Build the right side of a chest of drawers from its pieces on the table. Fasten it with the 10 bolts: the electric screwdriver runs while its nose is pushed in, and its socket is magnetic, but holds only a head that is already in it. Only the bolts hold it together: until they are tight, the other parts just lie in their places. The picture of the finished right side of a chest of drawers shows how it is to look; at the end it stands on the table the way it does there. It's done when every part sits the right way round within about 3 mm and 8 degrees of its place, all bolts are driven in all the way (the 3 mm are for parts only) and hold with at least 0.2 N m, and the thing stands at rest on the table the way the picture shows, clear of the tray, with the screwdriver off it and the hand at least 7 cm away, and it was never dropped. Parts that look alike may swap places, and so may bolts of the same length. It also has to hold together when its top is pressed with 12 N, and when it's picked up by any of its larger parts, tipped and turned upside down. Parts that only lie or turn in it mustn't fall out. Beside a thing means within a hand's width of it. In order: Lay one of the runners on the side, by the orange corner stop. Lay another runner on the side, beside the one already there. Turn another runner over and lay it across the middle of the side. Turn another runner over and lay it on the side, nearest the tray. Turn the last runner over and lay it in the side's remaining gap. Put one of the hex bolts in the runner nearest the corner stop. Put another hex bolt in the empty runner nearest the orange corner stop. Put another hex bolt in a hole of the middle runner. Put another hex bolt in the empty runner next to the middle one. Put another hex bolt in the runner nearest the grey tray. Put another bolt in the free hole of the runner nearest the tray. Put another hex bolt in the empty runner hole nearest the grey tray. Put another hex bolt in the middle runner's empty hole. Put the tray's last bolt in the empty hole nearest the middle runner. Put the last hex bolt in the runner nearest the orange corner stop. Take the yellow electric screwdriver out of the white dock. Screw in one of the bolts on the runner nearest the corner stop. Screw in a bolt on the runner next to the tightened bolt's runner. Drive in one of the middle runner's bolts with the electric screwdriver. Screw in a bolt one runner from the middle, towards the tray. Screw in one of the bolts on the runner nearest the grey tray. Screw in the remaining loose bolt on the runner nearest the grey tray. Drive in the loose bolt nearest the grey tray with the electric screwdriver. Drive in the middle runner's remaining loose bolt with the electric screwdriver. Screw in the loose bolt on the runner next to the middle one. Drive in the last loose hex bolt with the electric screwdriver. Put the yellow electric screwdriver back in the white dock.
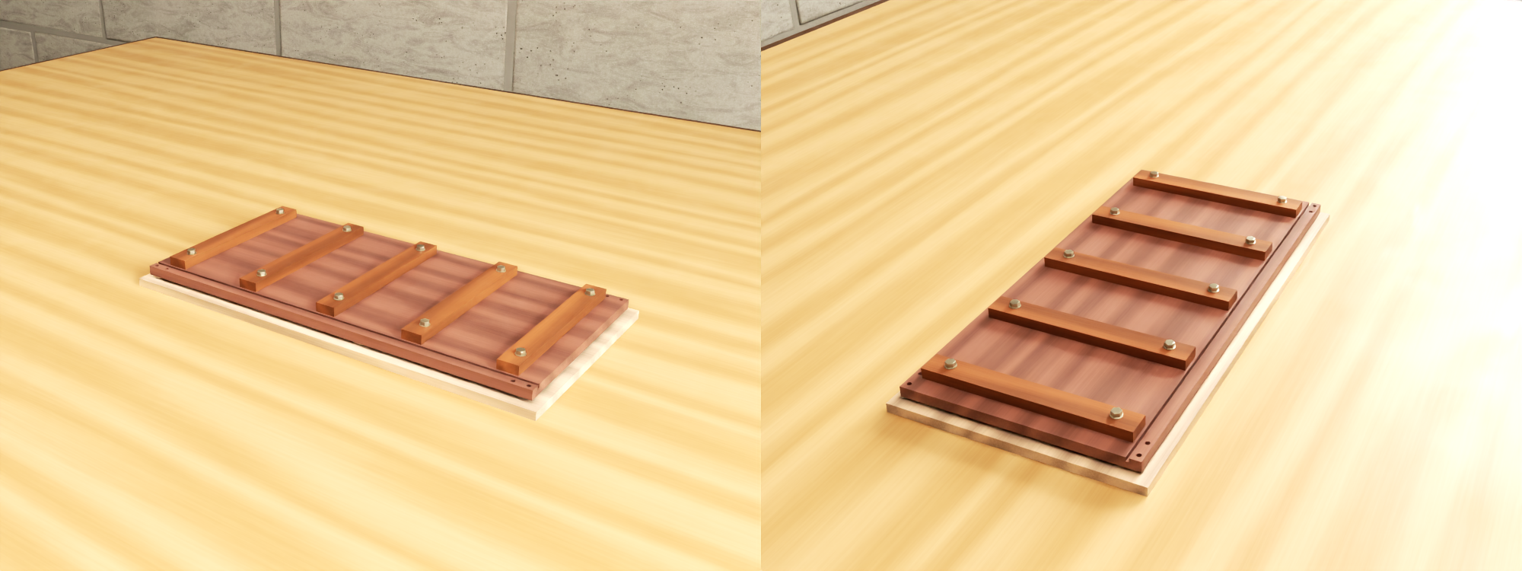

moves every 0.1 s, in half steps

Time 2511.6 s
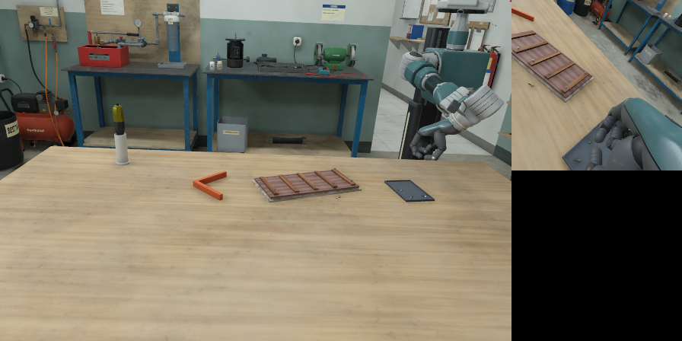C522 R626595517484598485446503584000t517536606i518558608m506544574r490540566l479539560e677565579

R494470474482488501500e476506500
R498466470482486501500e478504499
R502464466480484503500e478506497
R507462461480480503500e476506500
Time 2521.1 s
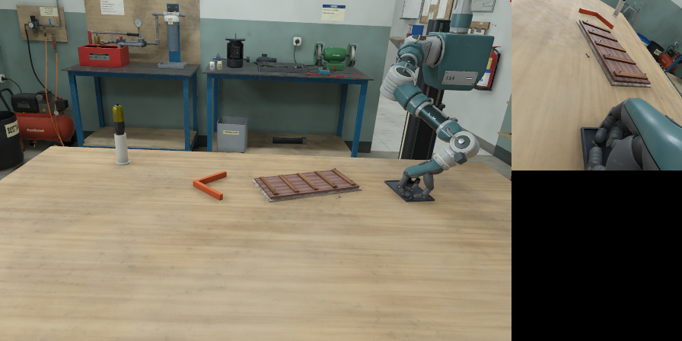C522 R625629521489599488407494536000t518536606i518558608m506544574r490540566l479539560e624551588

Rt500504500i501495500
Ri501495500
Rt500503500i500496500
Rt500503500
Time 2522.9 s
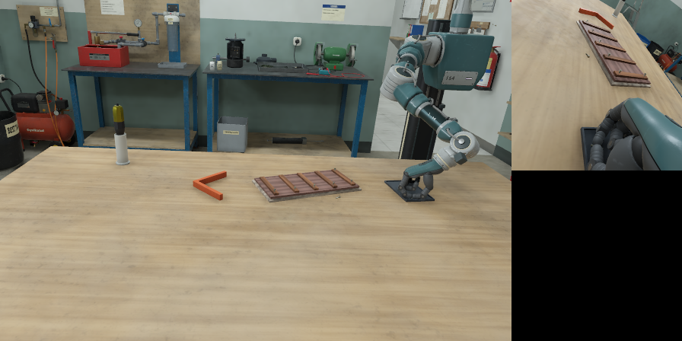C522 R625629521488599488407493536000t517539606i520552608m507544568r490541561l479540555e625551588

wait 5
Rt501502499
hold
hold
hold
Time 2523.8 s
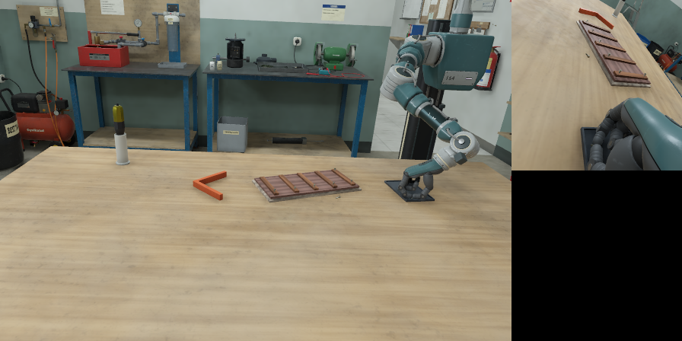C522 R625629521488599488407493536000t518539606i520552608m507544568r490541561l479540555e625551588

hold
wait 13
Ri500498499
hold
hold
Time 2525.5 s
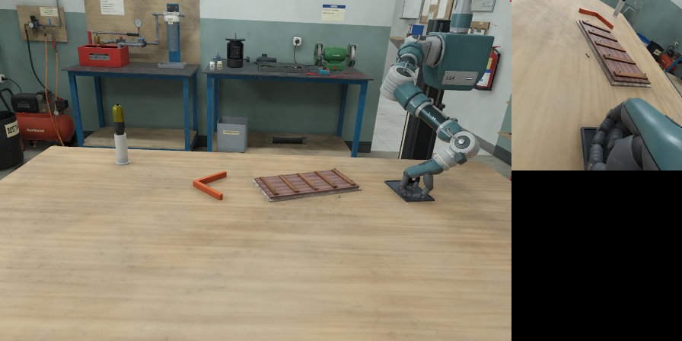C522 R625629521488599488407493536000t518539606i519552608m507544568r490541561l479540555e625551588

Rt500503499
hold
hold
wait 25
Rt500502499
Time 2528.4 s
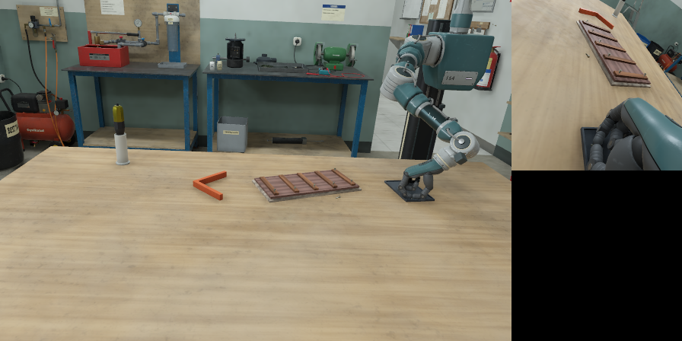C522 R625629521488599488407493536000t518539606i519552608m507544568r490541561l479540555e625551588

R502496502
R500490504500498500500i500498499m500500501
R492474507502490500500t500501499r500499501l500499501
R483460509506480498500m500500502
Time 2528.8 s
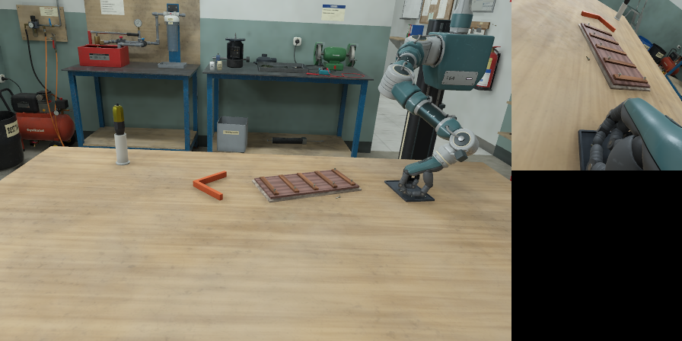C522 R625626522489599488405493531000t518539606i519552608m507544569r490541561l479540556e623550589

R471454512514466495500
R465460516520454495500r500500501l500500501
R461466519522448497500m500500501
R459472519522446499500i500499500e448466534
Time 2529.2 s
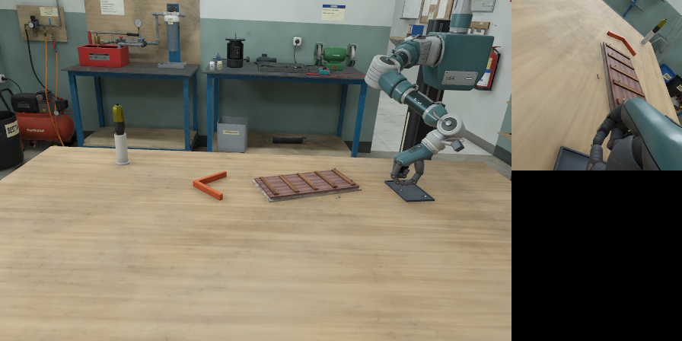C522 R617619525494600499400494500000t518539606i519552608m507543570r490541563l478540557e611543594

R457476519522444501500r500500501
R457480521522444503500
R459482521522444505500i500499499m500500501l501500501
R461484519521444509500
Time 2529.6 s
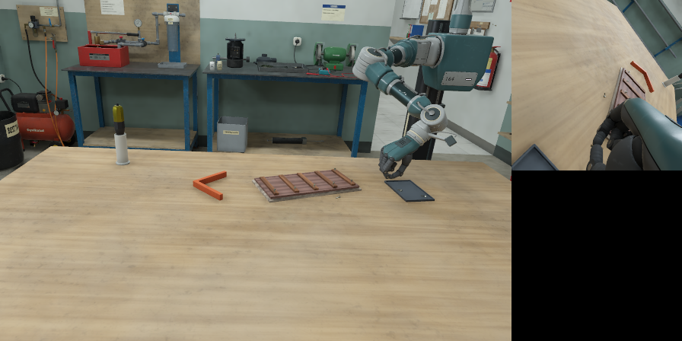C522 R608615529490599512408495461000t518539606i519552608m507543571r490541563l479540557e602537602

R461486521521444511500e466478536
R461488523519446511500
R461490523517446513500
R461492523517444515500
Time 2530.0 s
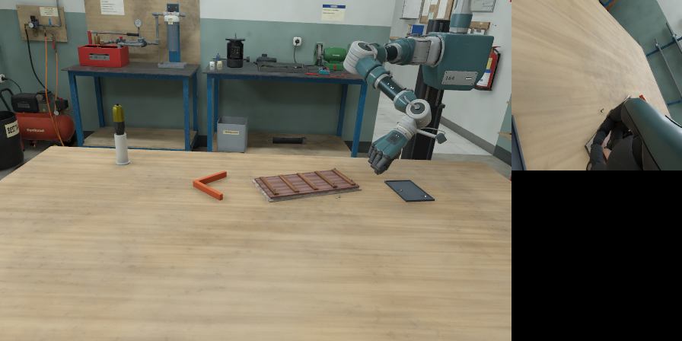C522 R600613533476595518430496428000t518539606i519552608m507543571r490541563l479540558e595533610

R463492523515444517500
R463492523513444517500
R464492524511444519500e471486550
R462494527509444521500
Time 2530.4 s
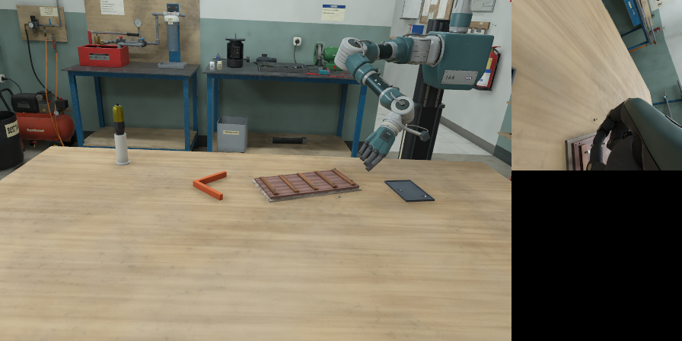C522 R591612537457589514464497407000t518539606i519552608m507543571r490541563l479540558e588531620

R464496524507446522500
R462500527505446522500
R460498525503444522500
R458498529501444522500
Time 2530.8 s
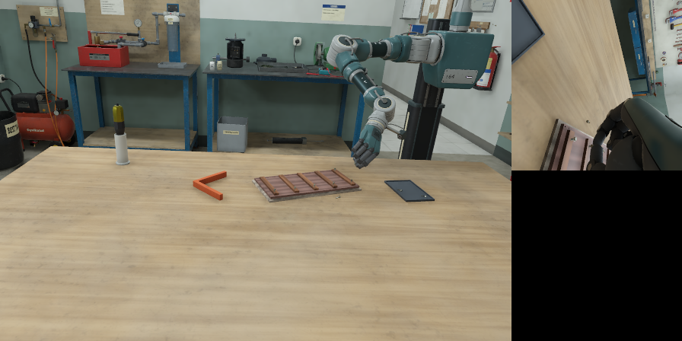C522 R582611541441581497502498400000t518539606i519552608m507543571r490541563l479540558e583530633

R458500529499446522500
R460500529495446522500
R458502529493444522500
R460504527491446521500e490510567
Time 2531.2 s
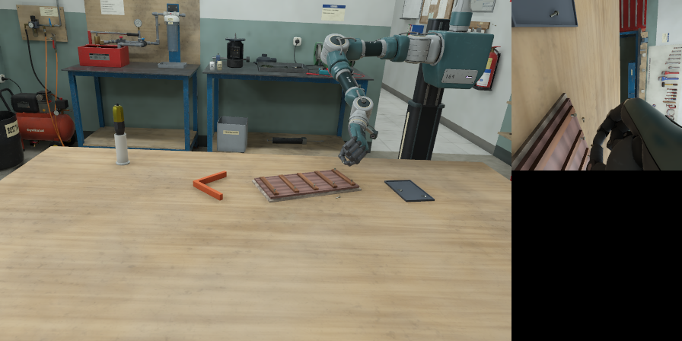C522 R574611545435572474535498406000t518539606i519552608m507543571r490541563l479540558e579530647

R467504522493460517500
R479504515495472510500
R485498509494478506500
R485500511494478506500
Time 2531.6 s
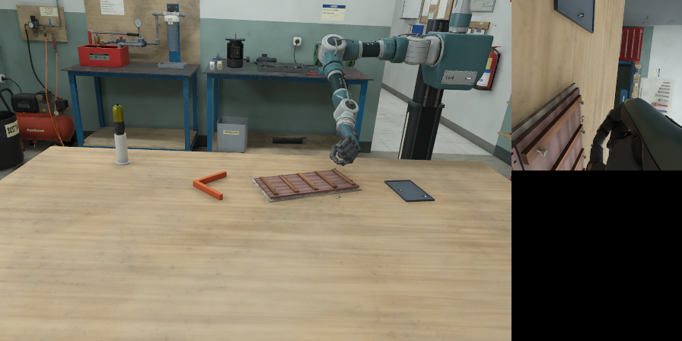C522 R569612548438564455558499419000t518539606i519552608m507543571r490541563l479540558e578532655

R483500513494480506500
R485498511496482506500
R491498509496484506500
R492498507496486506500
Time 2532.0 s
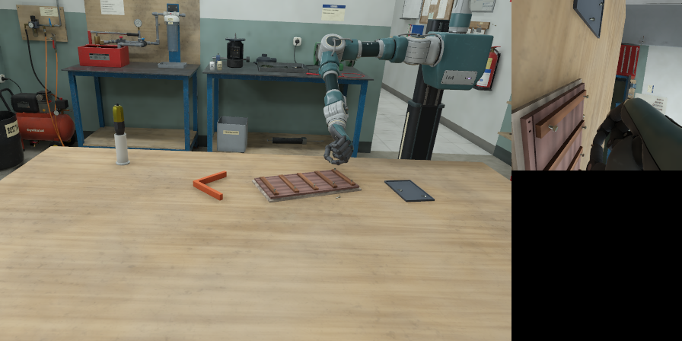C522 R565612549441561447567499425000t518539606i519552608m507543571r490541563l479540558e578531657

R493500509496486504500t500501500
R493500509494486504500
R495500508494486504500
R495500508496486504500
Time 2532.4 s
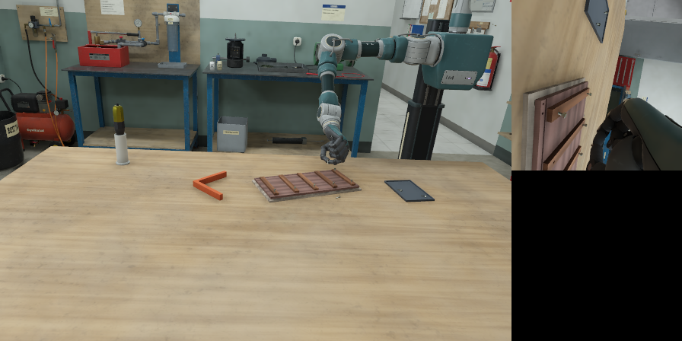C522 R563613550445557439574499432000t518539606i519552608m507543571r490541563l479540558e578531658

R491502509496484504500
R481510513490472507500
R471522518487460509500
R473532520489462509500
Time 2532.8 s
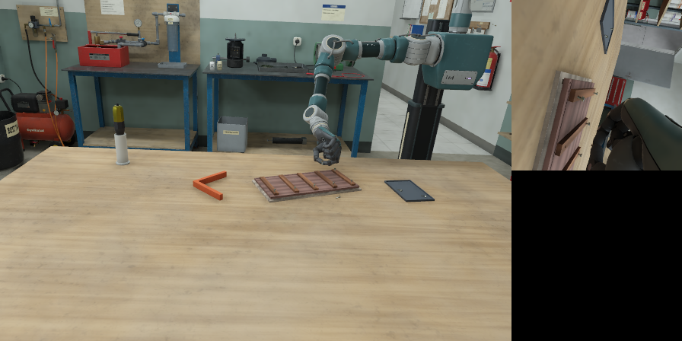C522 R558616553457550425587499450000t518539606i519552608m507543571r490541563l479540558e578532656

R481532513492472507500
R492518507494486504500
R498506504
hold
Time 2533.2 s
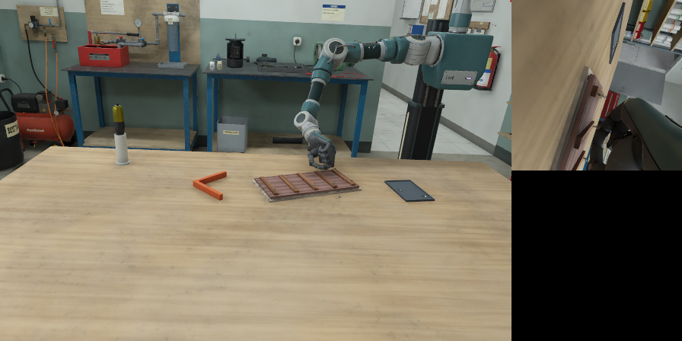C522 R557619553463546419591500458000t518539606i519552608m507543571r490541563l479540558e579535650

hold
hold
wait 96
R502502504
R502506504
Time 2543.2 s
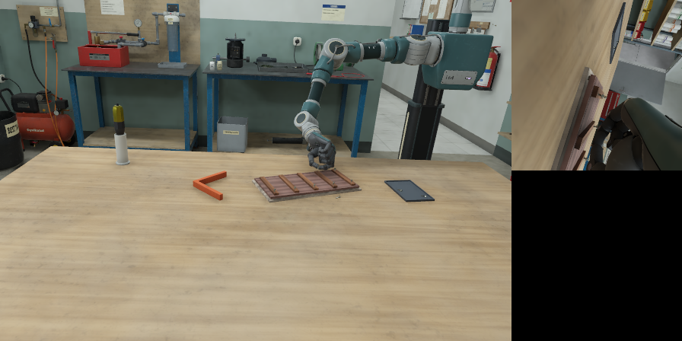C522 R557619554463546420591500458000t518539606i519552608m507543571r490541563l479540558e579535650

R502508506
R502508504
R502506504
R504504502
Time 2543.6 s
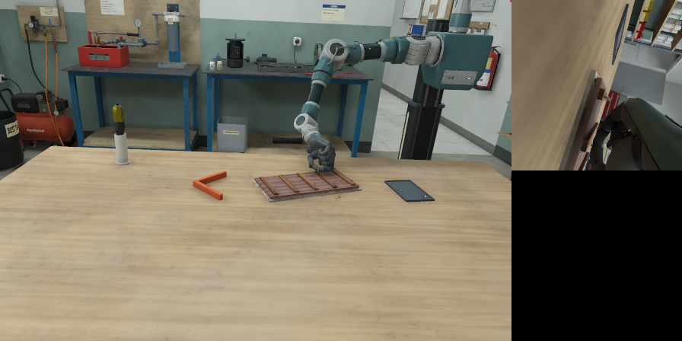C522 R557622554463546420591500458000t518539606i519552608m507543571r490541563l479540558e579536649

R502502504
hold
hold
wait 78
R502498500
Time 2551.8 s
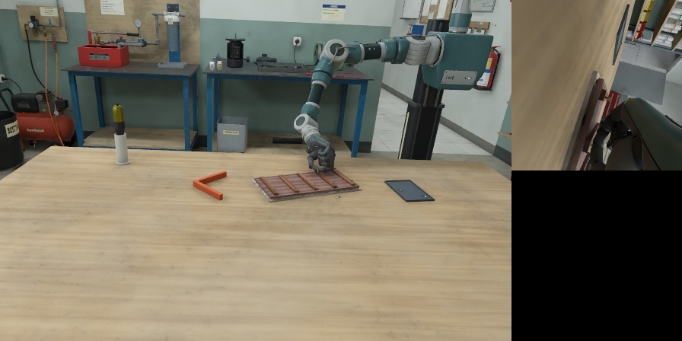C522 R557622554463546420591500458000t518540606i519552608m507543571r490541563l479540558e579536649

hold
hold
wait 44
R502500502
hold
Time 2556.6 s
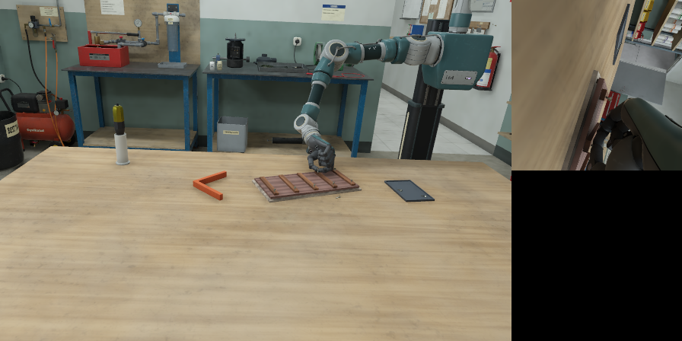C522 R557622554463546420591500458000t518540606i519552608m507543571r490541563l479540558e579536648

hold
hold
hold
hold
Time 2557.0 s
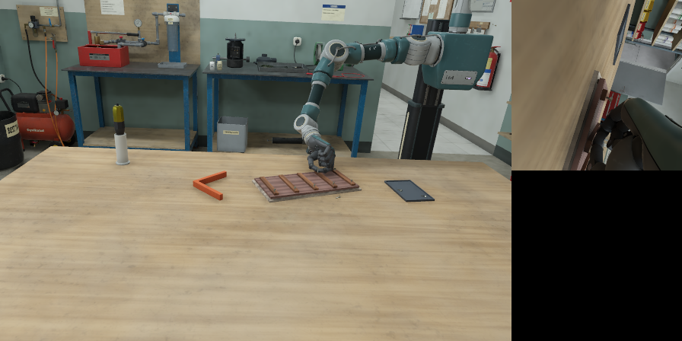C522 R557622554463546420591500458000t518539606i519552608m507543571r490541563l479540558e579536648

hold
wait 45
Rt500499500i500501500
Rt500498500i500502500
Rt500497500i500503500
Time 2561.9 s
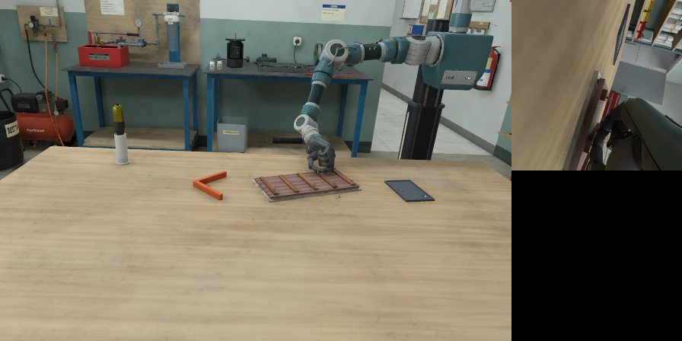C522 R557622554463546420591500458000t517538606i519553608m507543572r490541564l479540558e579536648

Rt500496500i499506500m500500501r500500501l500500501
Rt500498500m500500502r500500502
hold
Rl500500501
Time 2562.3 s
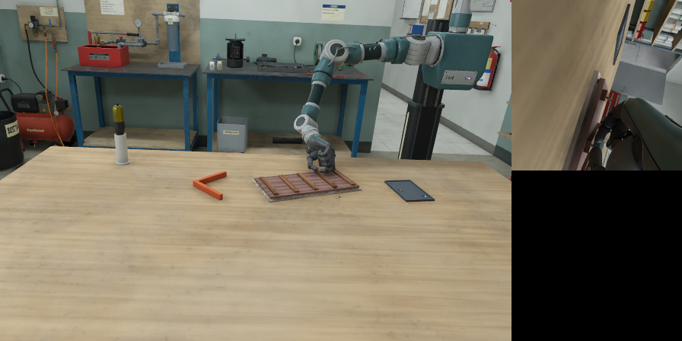C522 R557622554463546420591500458000t517536606i518559608m507543573r490541565l479540559e579536648

R502494502
R504492502m499500501
R504488502
R502484504r500500501
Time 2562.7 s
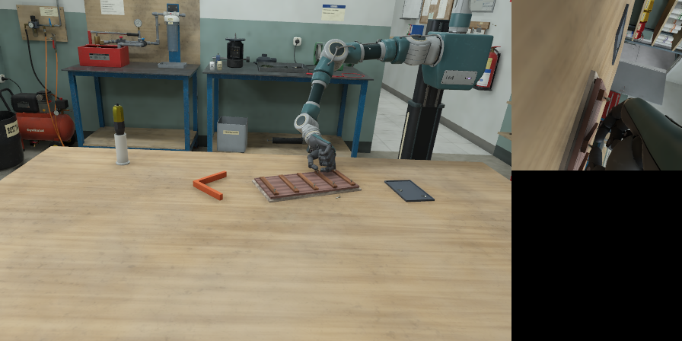C522 R557621554463546420591500458000t517536606i518559608m506543574r490541565l479540559e579536649

R500482504
R502484502
R502490502
hold
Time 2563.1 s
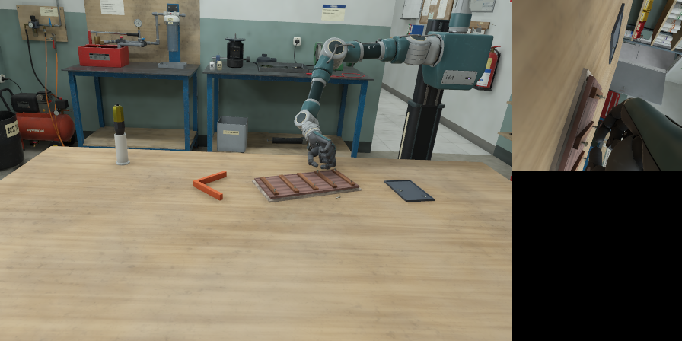C522 R557619554463546420591500458000t517536606i518559608m506543574r490541566l479540559e579534651

hold
hold
hold
hold
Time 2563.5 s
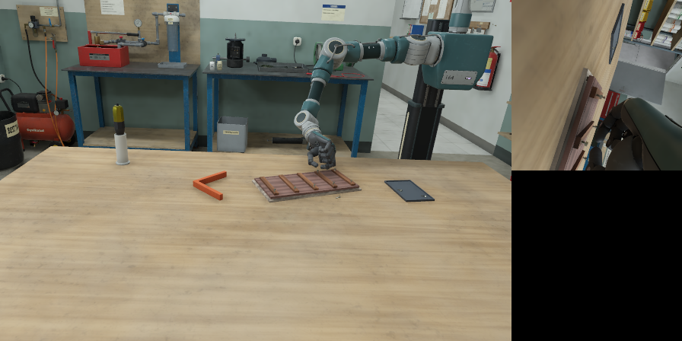C522 R557619554463546420591500458000t517536606i518559608m506543574r490541566l479540559e579534651

hold
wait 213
R502486500
R502470500
R502450500
